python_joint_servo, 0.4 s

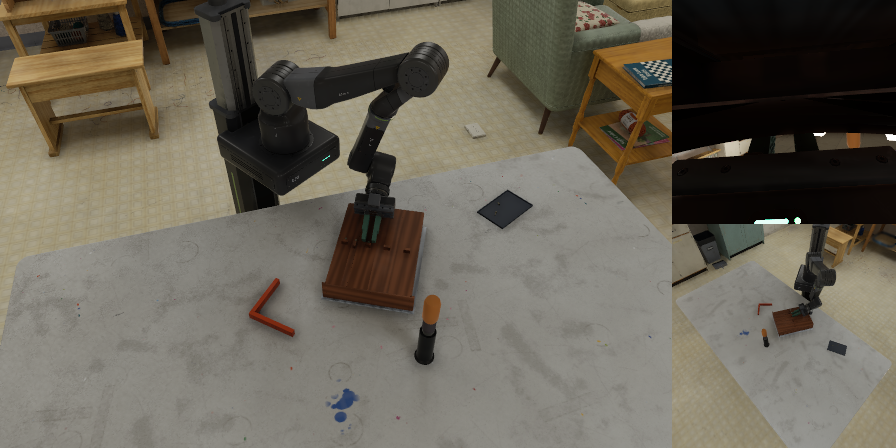R joints -18 77 121 -110 74 19, 453 -62 81, 48 -79 -37, 85 52 0, 17. Torso joints 543. Base. Camera 1118 -838 1172, -50 49 -71, 72 69 -3
arm.servo_j([-0.315, 1.345, 2.118, -1.913, 1.287, 0.329])
arm.gripper.move(0.017)
torso.move(0.543)
base.move(0.000, 0.000, 0.000)

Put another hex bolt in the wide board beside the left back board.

arm.gripper.move(0.021)
